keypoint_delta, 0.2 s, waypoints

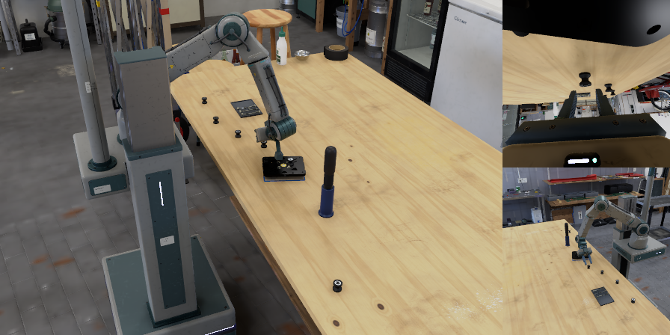R 37 958 1714, -26 58 77, -95 0 -32, 36. Base. Camera 1006, -1 54 84, 100 1 0

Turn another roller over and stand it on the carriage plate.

R500505500500500501500500501 B500500500
